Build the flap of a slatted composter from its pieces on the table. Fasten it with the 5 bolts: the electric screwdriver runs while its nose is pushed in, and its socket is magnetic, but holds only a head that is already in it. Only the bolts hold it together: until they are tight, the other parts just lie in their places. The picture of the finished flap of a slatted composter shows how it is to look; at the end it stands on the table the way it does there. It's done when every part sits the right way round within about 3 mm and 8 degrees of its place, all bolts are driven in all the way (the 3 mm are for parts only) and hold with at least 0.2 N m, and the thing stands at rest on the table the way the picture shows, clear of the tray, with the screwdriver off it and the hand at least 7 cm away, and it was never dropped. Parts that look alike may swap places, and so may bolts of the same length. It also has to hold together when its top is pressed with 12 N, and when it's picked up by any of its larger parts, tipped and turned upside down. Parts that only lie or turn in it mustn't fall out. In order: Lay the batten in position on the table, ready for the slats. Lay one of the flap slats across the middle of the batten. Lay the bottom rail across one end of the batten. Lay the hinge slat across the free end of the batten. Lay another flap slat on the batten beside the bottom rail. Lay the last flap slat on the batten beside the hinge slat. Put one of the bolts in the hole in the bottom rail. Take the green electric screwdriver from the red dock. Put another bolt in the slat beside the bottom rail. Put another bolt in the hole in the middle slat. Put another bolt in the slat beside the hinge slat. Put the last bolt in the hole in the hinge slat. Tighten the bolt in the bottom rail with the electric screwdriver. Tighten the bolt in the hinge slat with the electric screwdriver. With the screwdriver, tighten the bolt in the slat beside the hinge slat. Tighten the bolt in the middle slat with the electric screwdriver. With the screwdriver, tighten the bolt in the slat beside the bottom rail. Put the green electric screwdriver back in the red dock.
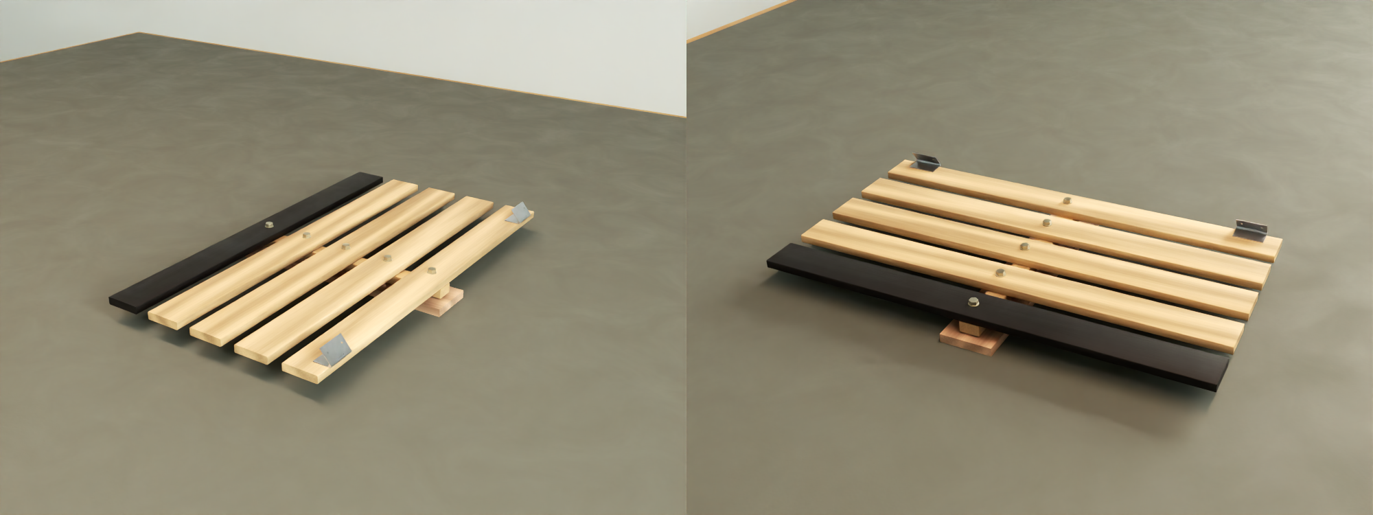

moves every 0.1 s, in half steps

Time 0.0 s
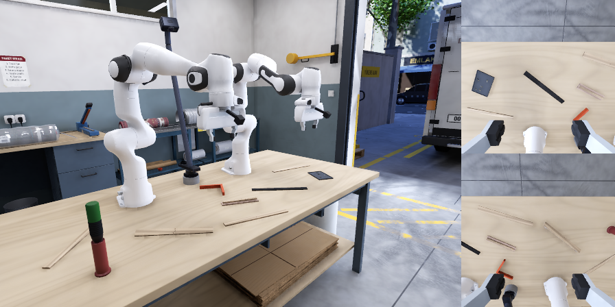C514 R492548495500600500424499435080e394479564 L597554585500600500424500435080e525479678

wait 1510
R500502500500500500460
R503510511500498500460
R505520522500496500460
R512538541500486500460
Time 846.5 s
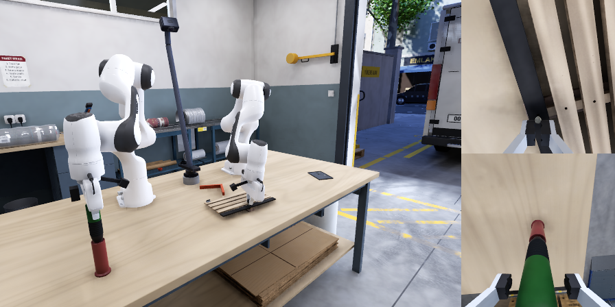C514 R395591438500600500555500416063e393485544 L519634544483598495469500595006e528505632

L500504500497500508500
R500504500 L500504500496500514500
L503502499495500520500
L500502500491500525500
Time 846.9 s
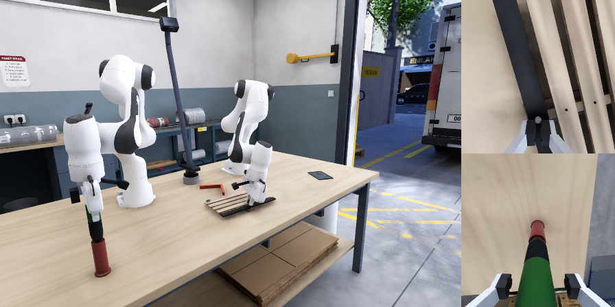C514 R395592438500600500555500416063e394485543 L519634544473596491469500595006e533506632

L502502501491500530500
L502502501491500530500
L502502501493500526500
L500502500495500520500
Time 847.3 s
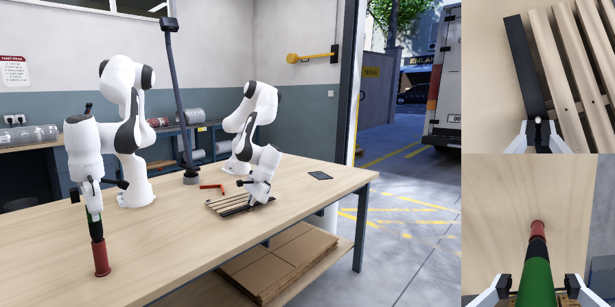C514 R395592438500600500555500416063e393485543 L519635544456589486469500595006e545510634

hold
L500500500
L500498500
R500500500500500500460
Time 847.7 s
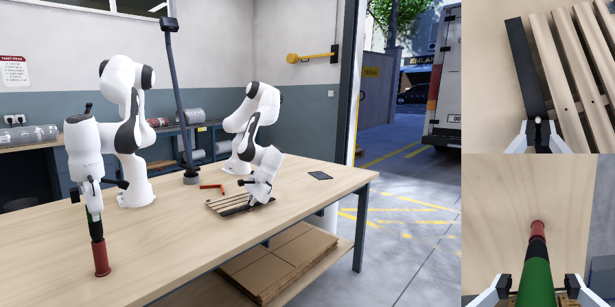C514 R395592438500600500555500416063e393485543 L519635544453587485469500595006e548511635

R500500500500500500460
R500500500500500500460
R500500500500500500460
R500500500500500500460
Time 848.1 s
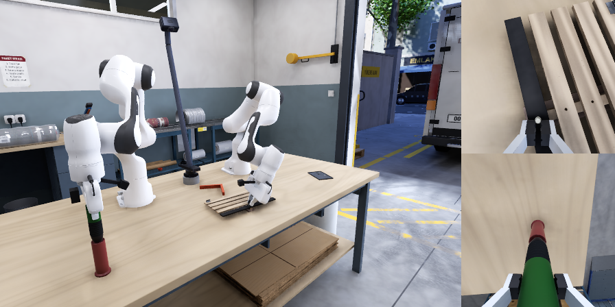C514 R395592438499600500555500416038e393485543 L519635544453587485469500595006e548511635

hold
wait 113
L500500500500500500515
L500500500500500500509
hold
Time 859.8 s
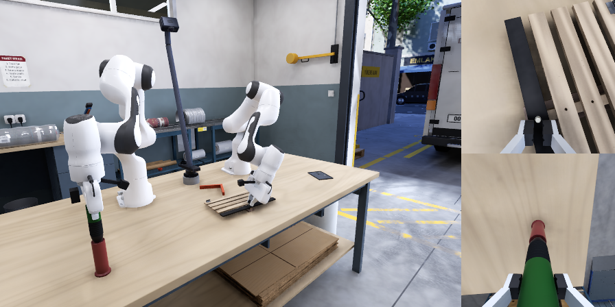C514 R395592438499600500555501416037e394485543 L519635544453587485469500595016e548511635

hold
hold
L502492501
L503482502500500500505
